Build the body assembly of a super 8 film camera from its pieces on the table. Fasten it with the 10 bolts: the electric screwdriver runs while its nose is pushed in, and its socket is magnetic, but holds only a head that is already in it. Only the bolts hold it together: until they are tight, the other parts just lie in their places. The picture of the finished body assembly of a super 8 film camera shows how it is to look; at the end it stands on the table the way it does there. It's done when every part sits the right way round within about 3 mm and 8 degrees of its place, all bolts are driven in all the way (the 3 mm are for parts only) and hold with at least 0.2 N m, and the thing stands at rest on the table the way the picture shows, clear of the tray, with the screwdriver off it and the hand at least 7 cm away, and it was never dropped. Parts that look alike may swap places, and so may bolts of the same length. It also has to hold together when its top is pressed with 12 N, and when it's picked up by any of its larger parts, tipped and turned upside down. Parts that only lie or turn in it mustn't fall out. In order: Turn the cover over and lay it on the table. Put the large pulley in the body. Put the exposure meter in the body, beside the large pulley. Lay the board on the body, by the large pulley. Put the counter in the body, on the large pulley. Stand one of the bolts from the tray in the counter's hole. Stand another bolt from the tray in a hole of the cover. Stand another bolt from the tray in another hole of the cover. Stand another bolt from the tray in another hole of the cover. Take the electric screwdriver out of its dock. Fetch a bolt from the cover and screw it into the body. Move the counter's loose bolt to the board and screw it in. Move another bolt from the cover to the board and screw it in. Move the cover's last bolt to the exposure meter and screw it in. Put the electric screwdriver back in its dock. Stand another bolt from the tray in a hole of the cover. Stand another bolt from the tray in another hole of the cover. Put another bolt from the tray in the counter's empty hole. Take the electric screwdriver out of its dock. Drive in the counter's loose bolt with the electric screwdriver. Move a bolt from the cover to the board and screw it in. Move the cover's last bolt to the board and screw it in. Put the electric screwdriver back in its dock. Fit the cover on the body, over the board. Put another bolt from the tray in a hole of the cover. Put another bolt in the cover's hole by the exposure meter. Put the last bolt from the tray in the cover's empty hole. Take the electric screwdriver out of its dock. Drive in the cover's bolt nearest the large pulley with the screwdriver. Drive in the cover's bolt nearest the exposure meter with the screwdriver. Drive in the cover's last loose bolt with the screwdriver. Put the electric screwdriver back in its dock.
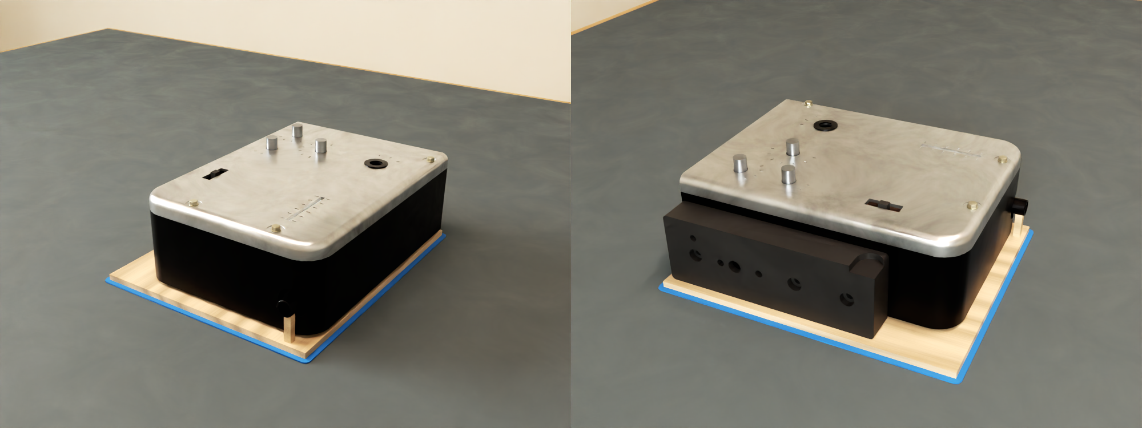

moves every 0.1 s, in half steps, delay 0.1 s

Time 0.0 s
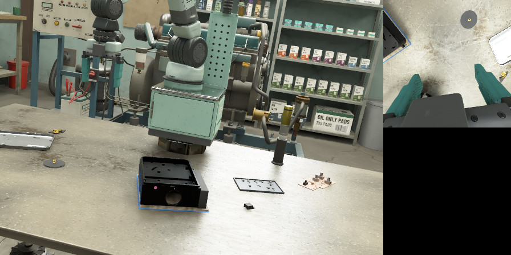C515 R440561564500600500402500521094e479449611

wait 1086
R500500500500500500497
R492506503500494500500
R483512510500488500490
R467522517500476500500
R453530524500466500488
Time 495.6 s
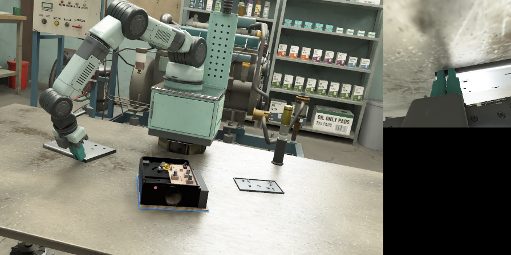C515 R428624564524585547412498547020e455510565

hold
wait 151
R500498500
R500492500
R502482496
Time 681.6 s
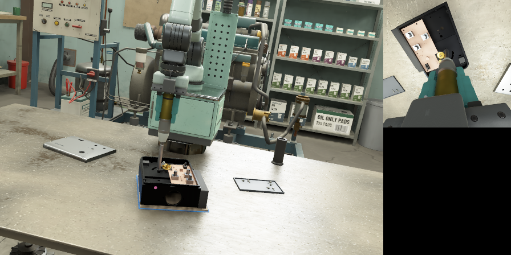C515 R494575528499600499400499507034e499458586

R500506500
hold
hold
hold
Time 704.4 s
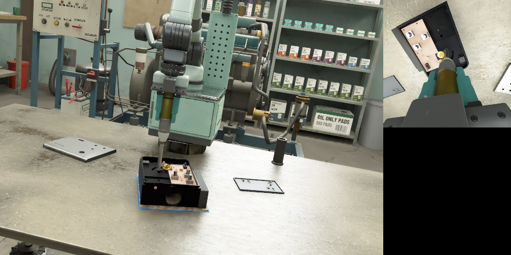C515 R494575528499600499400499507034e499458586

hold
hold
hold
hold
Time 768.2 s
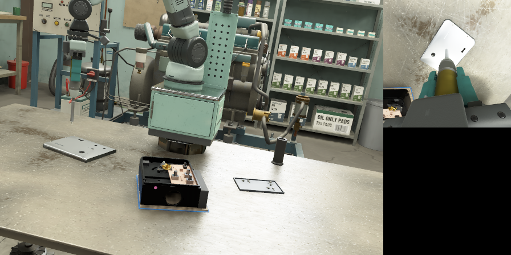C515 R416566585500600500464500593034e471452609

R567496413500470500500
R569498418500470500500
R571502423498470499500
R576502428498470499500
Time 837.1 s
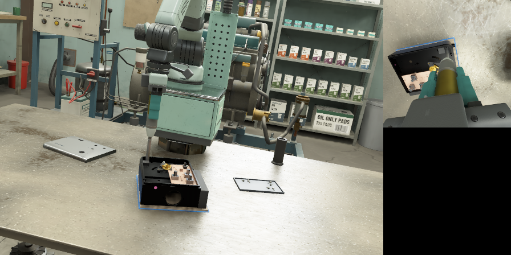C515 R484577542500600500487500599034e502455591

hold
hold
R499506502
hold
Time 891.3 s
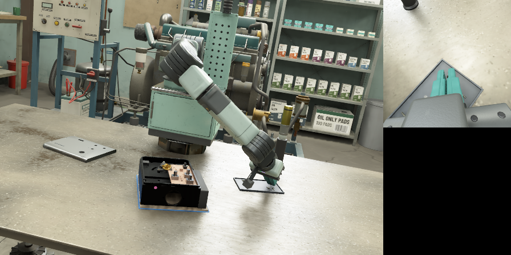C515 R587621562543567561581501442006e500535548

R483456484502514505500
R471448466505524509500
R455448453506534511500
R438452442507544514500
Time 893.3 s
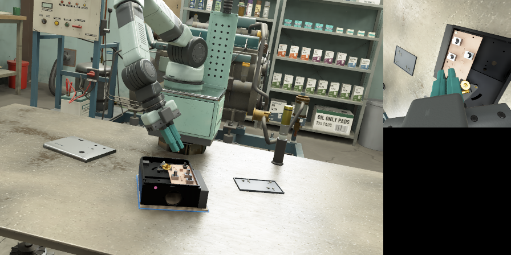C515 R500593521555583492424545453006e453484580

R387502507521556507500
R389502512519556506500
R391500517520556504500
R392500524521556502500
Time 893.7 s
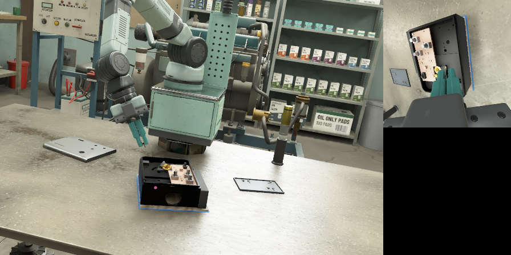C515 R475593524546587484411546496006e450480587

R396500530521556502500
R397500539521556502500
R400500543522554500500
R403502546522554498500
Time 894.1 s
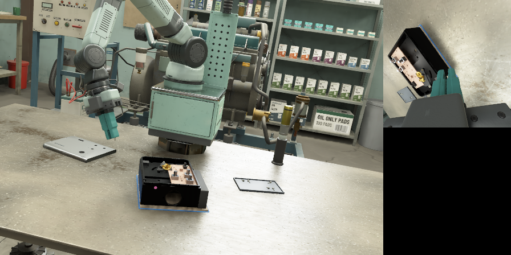C515 R450593533537591480421542545006e448477592

R408502548520554498500
R409500553520554498500
R409504557521556496500
R416514560521554496500
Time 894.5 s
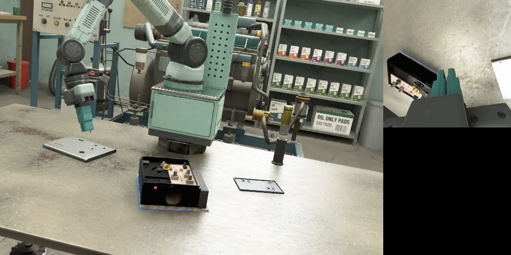C515 R433593543532593480444535575006e446476595

R418522566519554495500
R420530568518552492500
R422534572518552492500
R428536574518550492500
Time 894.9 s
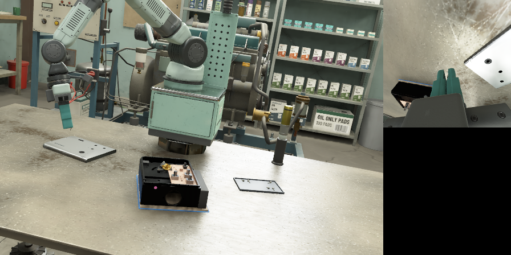C515 R415599557529594482480525595006e440481598

R431536577518552492500
R438536582516552492500
R443534585515552489500
R445536590515552489500
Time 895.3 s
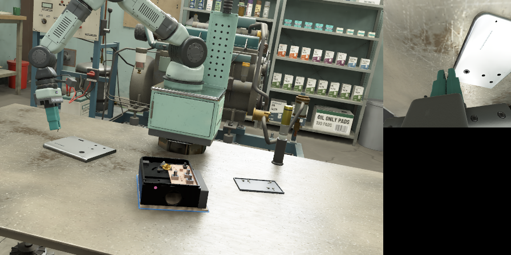C515 R400608577529594482524511596006e433488602

R453538587515550489500
R460540581513546490500
R467538569512538492500
R477534549509528493500
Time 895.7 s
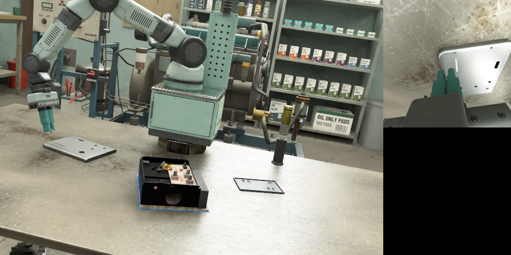C515 R392615592530594482551500586006e426496607

R485528531506518496500
R491522516
R498512506500502500500
R500506500
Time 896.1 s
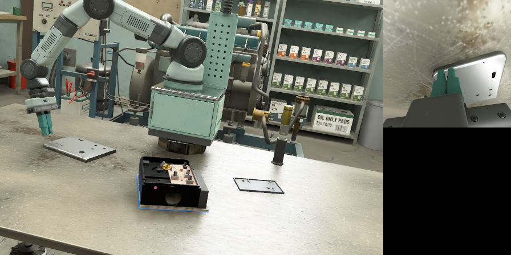C515 R390620596530594482558497581006e423501609

hold
hold
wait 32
R501502498
R503504497
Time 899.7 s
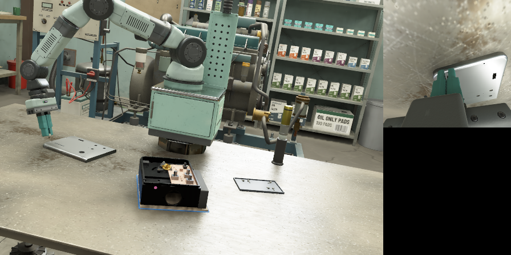C515 R390620596530594482558497581006e423501609

R506506496
R508506497
R508508497
R506508496
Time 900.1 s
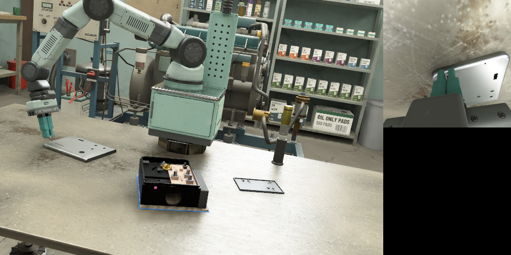C515 R392622595530594482558497581006e423501608

R503508497
R503506499
R500506500
R500506500
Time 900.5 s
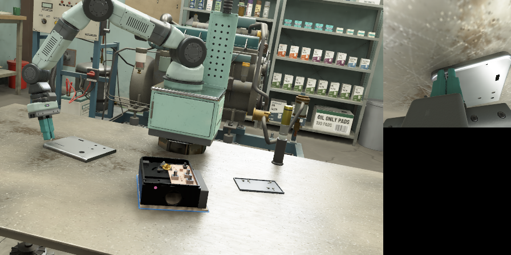C515 R392623595530594482558497581006e423502608

R500506500
R500500500
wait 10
R501500503
hold
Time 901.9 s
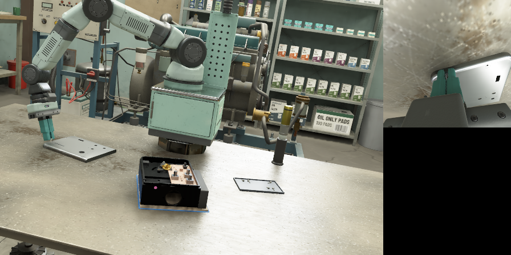C515 R392623595530594482558497581006e423502608

hold
R500502500
R498502499
hold
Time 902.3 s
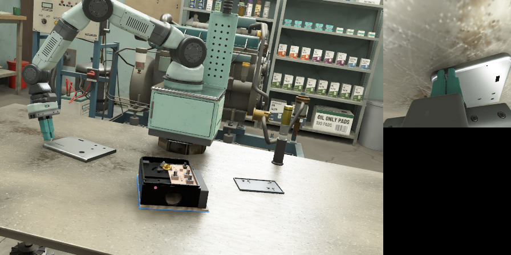C515 R392623595530593481558497581006e423503608

R501500498
hold
R501500498
R503500499
hold
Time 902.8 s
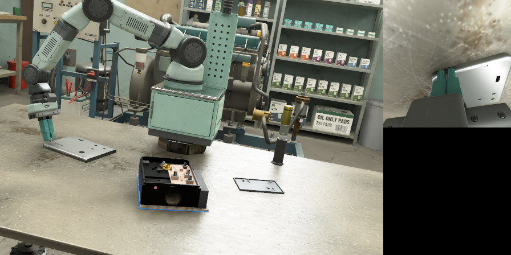C515 R392623595530594482558497581006e423502608

hold
R500502500
R500504500
R500504500
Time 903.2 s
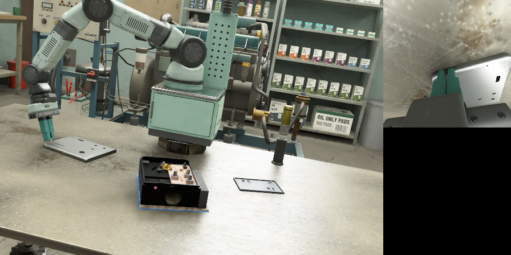C515 R392624595530594482558497581006e423503608

hold
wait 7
R500502500500500500514
R500502500500500500504
hold
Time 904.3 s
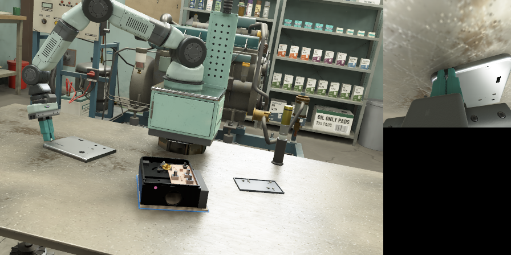C515 R392624595530594482558497581020e422503608

hold
hold
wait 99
R500498500
R500494500
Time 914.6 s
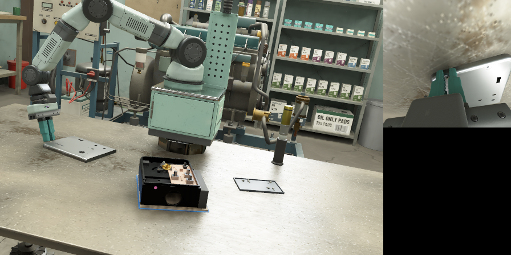C515 R392624595530594482558497581010e423503608

R500486500
R500476500
R501466492500498500500
R508460475502496501500
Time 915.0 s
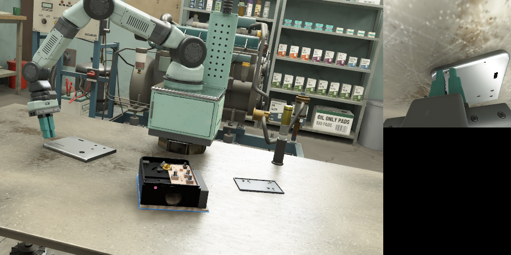C515 R392619594530594482558497582010e424499608

R518458458504494502500
R529462441507492503500
R540464426507490503500
R549470419507490503500
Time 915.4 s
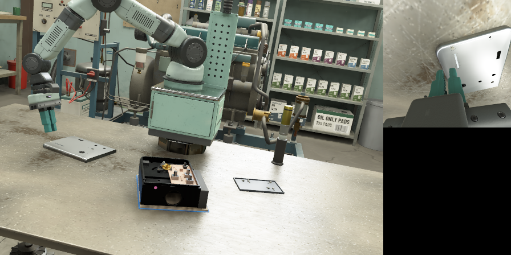C515 R399611582529595487553495585010e432492599

R553474420508490506500
R559472421508488506500
R565470423507488505500
R568470424507490505500
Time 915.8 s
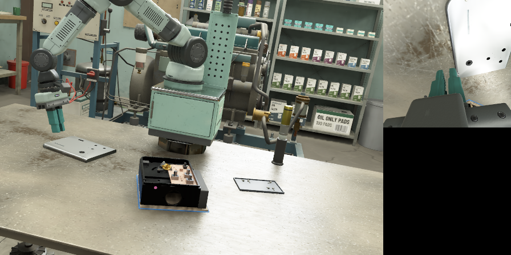C515 R411605565526596495546492589010e445485587

R569470429506490507500
R572472430506488507500
R572478437506488507504
R577484439506488507500
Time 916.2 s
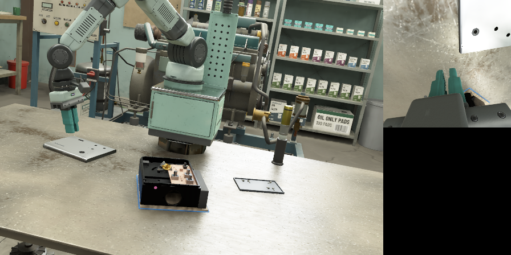C515 R427599550521598502539490592010e460480578

R584490440506488507500
R587496443505488509497
R589500448505488509500
R591500453505488509500
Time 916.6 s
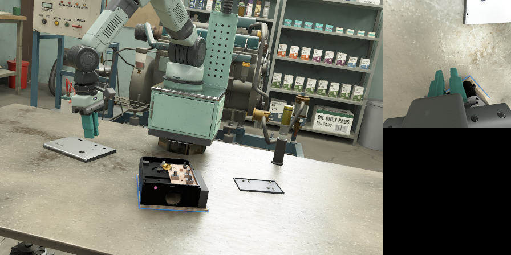C515 R445598538515599507531488594011e476478571

R593498459503488508500
R599500461503488508500
R597502465503488508500
R599500470502488510500
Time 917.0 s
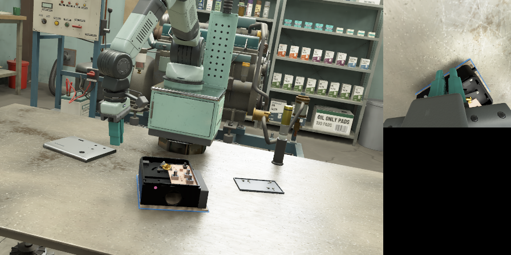C515 R469598529506599511522487597011e492477567

R599500476502488510500
R598500483502488510500
R600500490502488510500
R604498494500488511500
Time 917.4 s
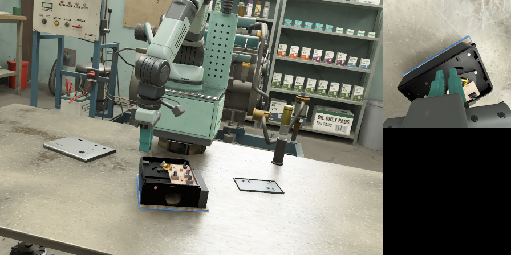C515 R488598526499599513515487598011e510477566

R603496497500488511500
R605498503501488509500
R606502505499488508504
R606502510498486510500
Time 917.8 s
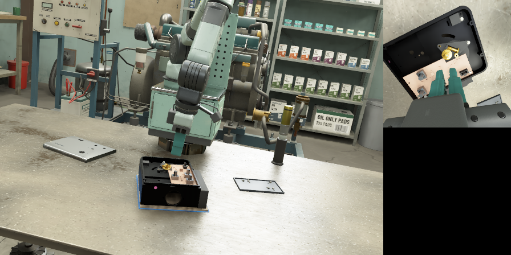C515 R511597526490599512507489599011e528477570

R602500515498488510500
R602500521498488510497
R598502526498488510500
R595510531496488509500
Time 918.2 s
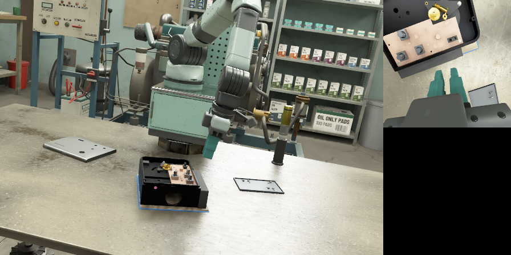C515 R535598532480598509498491600012e545478578

R592518534496488509500
R592526539496488509500
R591532542496488509500
R583534545495488507500
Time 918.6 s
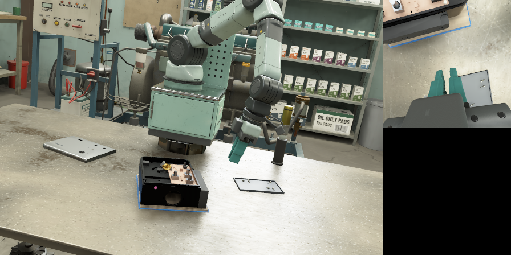C515 R555604540473596503489493599012e561482587

R580538553495488507500
R575538555495488507500
R572536556494488508500
R572540562494488508500
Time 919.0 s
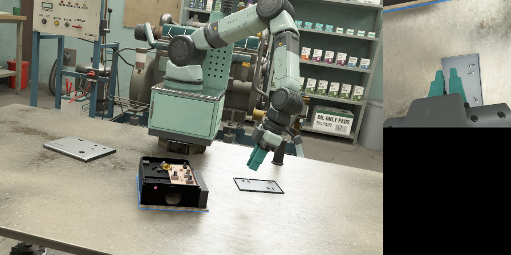C515 R571612553467594497481497598012e574490599

R563538561493490506500
R557532556494490504500
R544524544497492503500
R531518530497494503500
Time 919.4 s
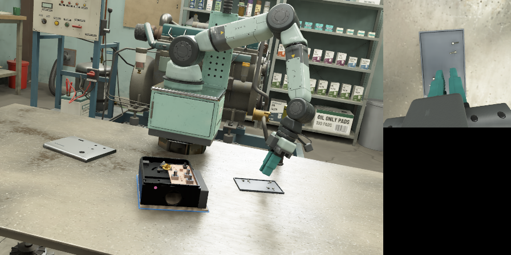C515 R581618563465593491475499597012e583496611

R518512518
hold
R501502503
hold
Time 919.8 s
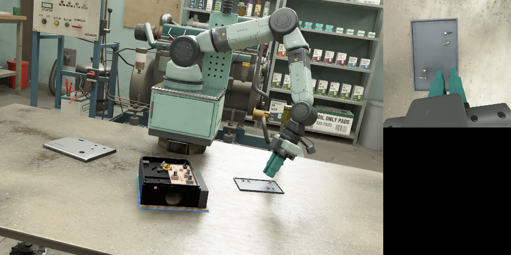C515 R583619565464593490474500596012e585498614

hold
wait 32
R500500500498496504500
R501500498497494507500
R503502499495490513500
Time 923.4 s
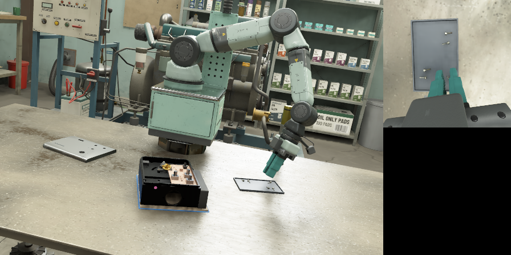C515 R583619565462592488471501596012e586499615

R502506501490484520500
R504508502487478525500
R504506500486474529500
R504506500485474531500
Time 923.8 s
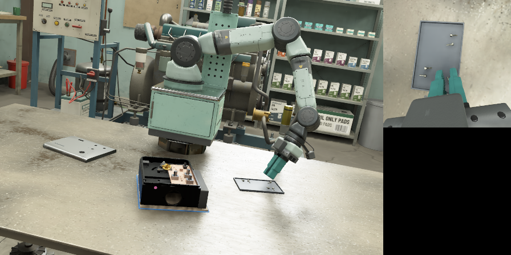C515 R584621565450583474457502590012e591508626

R504508502485474531500
R504508500487478525500
R506508500490484518500
R504506500495490511500
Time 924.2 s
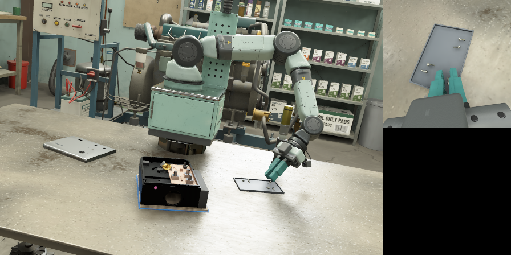C515 R585622565441569458443501582012e595520637

R501506498498496506500
hold
R500502500
hold
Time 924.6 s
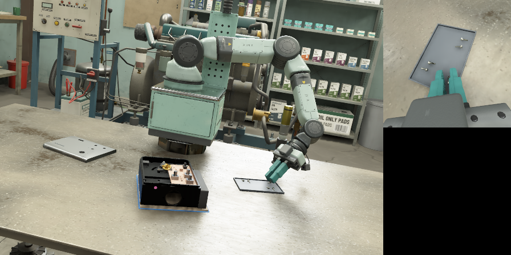C515 R585623565440567457441500581012e595522638

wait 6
R500502500
R500504500
R500508500
R500506500
R500500500
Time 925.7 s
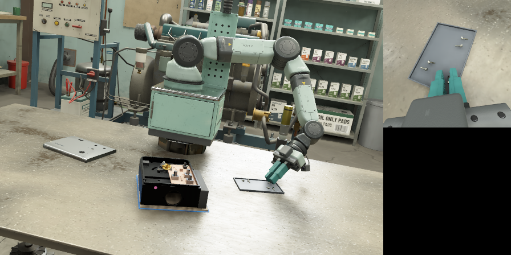C515 R585624565440567456441500581012e595523638

hold
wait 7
R500500500500500500488
hold
hold
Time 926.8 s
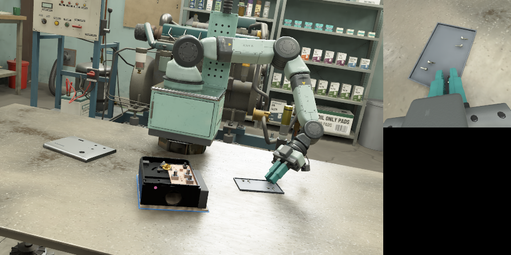C515 R585624565440567456441500581007e595523638

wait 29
R500498500
R500492500
R498482499
R493470495502500501500
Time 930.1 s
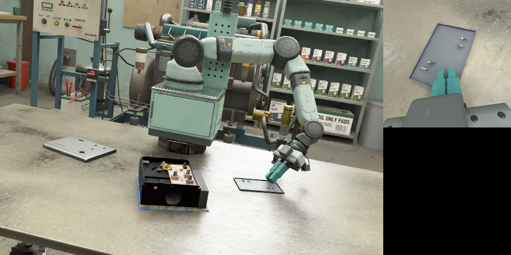C515 R585623565440567457441500581006e595521638

R488460488504500502500
R475450477508500501500
R461448464515500500500
R446448452520500500500
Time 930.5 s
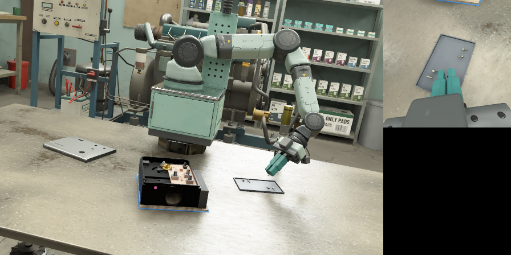C515 R580612560440570461441495581006e593510633

R437450443522500498500
R430452440524500499500
R427456446525500497500
R422456448523500497500
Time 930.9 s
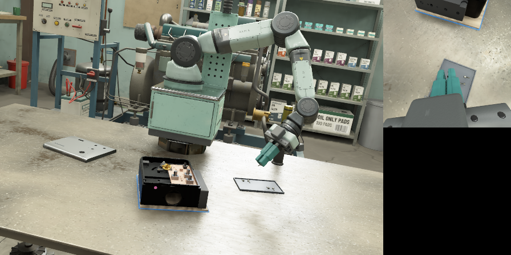C515 R565602548441576474441481578006e585496616

R422460454524498495500
R416466456524498495500
R415472460523500492500
R409482464524500490500
